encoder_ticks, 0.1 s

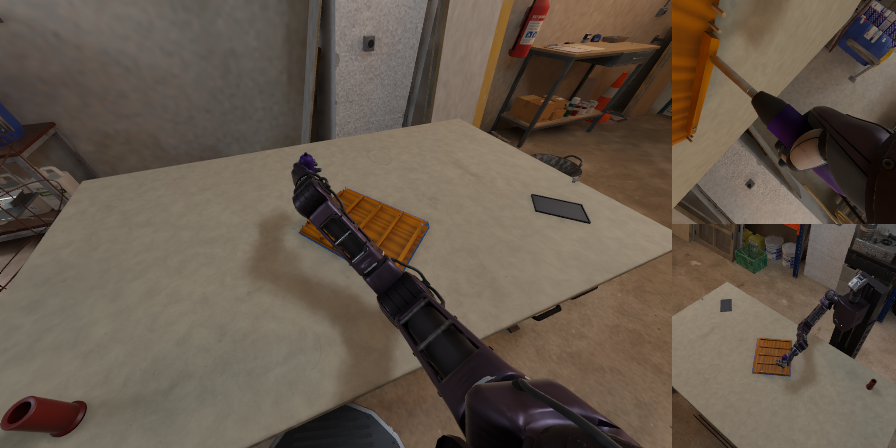R joints 48 2 -39 86 -13 -60 -52, 680 -5 161, 83 -52 -17, 49 85 -20, 0, tips 12 45 99, 18 47 102, 4 30 99, -10 41 102, -23 38 89. Torso joints 551. Base. Head -5 45. Camera 131 -9 514, 70 -6 -71, -9 -100 0
2595,2074,1599,3026,1904,1360,1453,0,12,45,99,18,47,102,4,30,99,-10,41,102,-23,38,89,551,0,0,2048,1989,2566

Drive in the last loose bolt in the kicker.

2592,2073,1598,3023,1901,1363,1455,0,18,62,89,17,30,93,4,29,99,-10,41,102,-21,37,89,551,0,0,2048,1988,2565
